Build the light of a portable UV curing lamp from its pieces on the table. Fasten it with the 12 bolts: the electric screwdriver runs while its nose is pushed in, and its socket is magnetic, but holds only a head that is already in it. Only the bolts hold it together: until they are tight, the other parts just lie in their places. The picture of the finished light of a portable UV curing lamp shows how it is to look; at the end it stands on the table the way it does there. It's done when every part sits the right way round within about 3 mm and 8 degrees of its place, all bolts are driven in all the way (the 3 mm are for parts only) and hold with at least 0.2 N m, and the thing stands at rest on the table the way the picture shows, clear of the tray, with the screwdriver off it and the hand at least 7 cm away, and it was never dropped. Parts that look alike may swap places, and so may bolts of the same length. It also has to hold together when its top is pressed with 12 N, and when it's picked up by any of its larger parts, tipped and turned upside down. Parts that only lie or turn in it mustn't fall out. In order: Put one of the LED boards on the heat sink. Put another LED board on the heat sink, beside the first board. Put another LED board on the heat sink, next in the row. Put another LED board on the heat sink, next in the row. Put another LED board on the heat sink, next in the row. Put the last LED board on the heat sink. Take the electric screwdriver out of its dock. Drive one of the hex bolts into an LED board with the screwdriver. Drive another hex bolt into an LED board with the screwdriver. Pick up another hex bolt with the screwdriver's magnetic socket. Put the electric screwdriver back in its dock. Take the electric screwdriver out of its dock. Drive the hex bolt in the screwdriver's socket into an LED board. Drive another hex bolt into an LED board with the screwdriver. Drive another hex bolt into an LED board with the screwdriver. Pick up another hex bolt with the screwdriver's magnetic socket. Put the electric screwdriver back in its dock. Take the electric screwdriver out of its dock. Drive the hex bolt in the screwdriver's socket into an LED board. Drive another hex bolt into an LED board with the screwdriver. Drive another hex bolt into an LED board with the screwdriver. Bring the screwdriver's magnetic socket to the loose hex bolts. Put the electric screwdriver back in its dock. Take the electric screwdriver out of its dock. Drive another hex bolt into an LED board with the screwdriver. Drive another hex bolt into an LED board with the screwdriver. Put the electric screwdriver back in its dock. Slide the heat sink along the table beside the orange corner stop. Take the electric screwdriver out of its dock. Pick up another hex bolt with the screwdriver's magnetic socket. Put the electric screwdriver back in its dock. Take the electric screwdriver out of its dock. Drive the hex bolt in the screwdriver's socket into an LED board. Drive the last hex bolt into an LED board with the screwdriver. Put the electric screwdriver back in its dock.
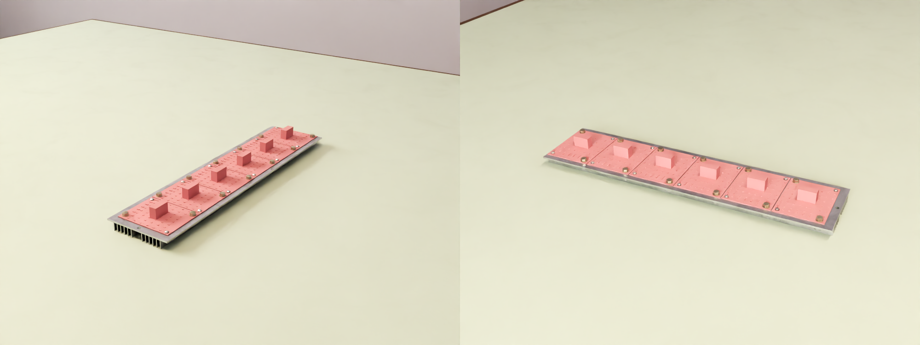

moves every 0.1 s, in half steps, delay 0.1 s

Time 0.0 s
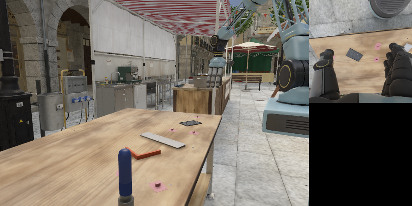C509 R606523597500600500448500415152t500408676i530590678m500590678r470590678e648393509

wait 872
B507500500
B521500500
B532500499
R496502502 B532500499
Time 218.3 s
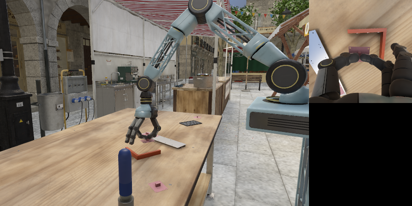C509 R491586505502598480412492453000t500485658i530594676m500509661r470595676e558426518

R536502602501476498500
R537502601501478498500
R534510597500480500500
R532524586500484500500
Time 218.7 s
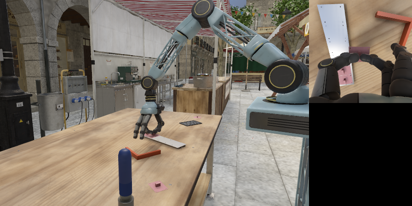C509 R499587527506598481422493438000t500485658i530594676m500509661r470595676e566429530

R527532568501488498500
R521532548501492498500
R515524529
R510512514
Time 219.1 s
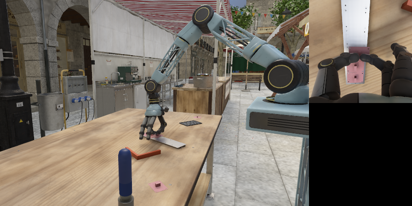C509 R504593540508598481427493432000t500485658i530594676m500509661r470595676e569434539

hold
R501500498
hold
hold
hold
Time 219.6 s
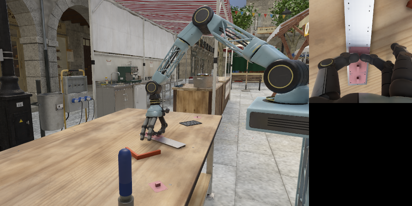C509 R505594541508598481427493432000t500485658i530594676m500509661r470595676e569435540

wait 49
R502502501
R503504502499500502500
R505508503
R502510504499500502500
R500510500501500503500
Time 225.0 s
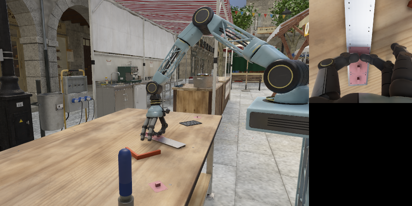C509 R506595542508598481427492432000t500485658i530594676m500509661r470595676e570436541

R500506500
hold
hold
hold
hold
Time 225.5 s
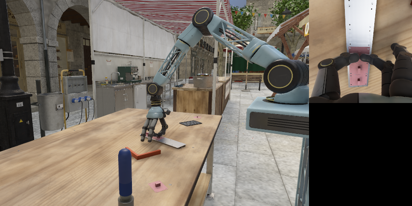C509 R506596542506598481427492432000t500485658i530594676m500509661r470595676e570437542

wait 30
Rm500491495
Rt500503498m500496498
Rt500499500m500499500
Rm500501500
hold
Rt500498500i500506497m500504500r500505497
Rt500495500i500518491m500507500r500517491
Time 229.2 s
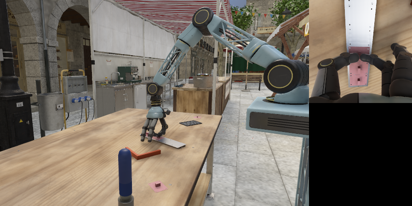C509 R506596542506598481427492432001t500484658i530594676m500509661r470595676e570436542

Rt500492500i500520489m500510500r500520488
Rt500494500i500519488r500516490
Rt500497500i500512491r500514490
Ri500510492r500511492
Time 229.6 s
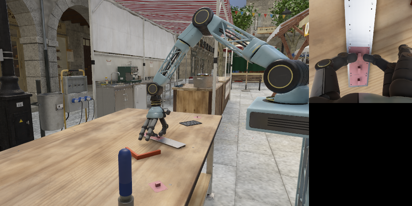C509 R506596542506598481427492432016t500478658i530614666m500518661r470613666e570436542

Ri500506494
Ri500504496r500503497
Rr500502498
Ri500505496r500503497
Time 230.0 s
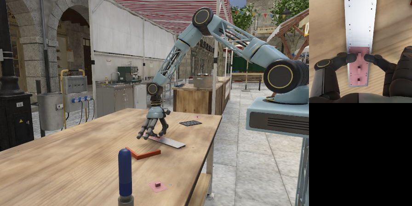C509 R506596542506598481427492432019t500478658i530621660m500520661r470622659e570436542

Rt500501500i500505496r500504496
Rr500504496
hold
hold
